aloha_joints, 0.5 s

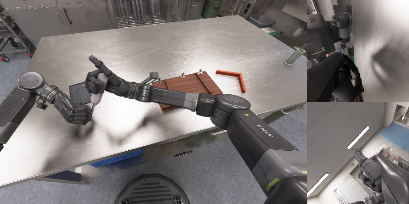R joints 73 11 -86 78 26 57 130, 390 158 237, -79 48 38, 61 63 48, 0, tips 67 94 80, 22 39 73, 5 35 69, -11 31 65, -28 41 73. L joints 46 50 -32 86 122 -103 -155, 435 226 29, 21 -79 -57, 97 26 0, 0, tips 18 -38 106, 20 -51 108, 7 -43 67, -10 -42 60, -21 -41 55. Torso joints 179. Base. Camera 157 -3 490, 58 -5 -81, -6 -100 1
[0.807, 0.873, -0.561, 1.492, 2.121, -1.804, -2.709, 0.00, 0.018, -0.038, 0.106, 0.020, -0.051, 0.108, 0.007, -0.043, 0.067, -0.010, -0.042, 0.060, -0.021, -0.041, 0.055, 1.276, 0.189, -1.504, 1.367, 0.455, 0.999, 2.264, 0.00, 0.067, 0.094, 0.080, 0.022, 0.039, 0.073, 0.005, 0.035, 0.069, -0.011, 0.031, 0.065, -0.028, 0.041, 0.073, 0.179, 0.000, 0.000, 0.000]

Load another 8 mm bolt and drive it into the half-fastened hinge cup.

[0.807, 0.873, -0.561, 1.493, 2.121, -1.804, -2.708, 0.00, 0.019, -0.041, 0.105, 0.020, -0.049, 0.107, 0.007, -0.043, 0.067, -0.010, -0.042, 0.060, -0.021, -0.041, 0.055, 1.295, 0.177, -1.511, 1.347, 0.461, 0.993, 2.294, 0.00, 0.064, 0.096, 0.080, 0.022, 0.040, 0.068, 0.005, 0.038, 0.063, -0.012, 0.034, 0.060, -0.028, 0.042, 0.070, 0.179, 0.000, 0.000, 0.000]
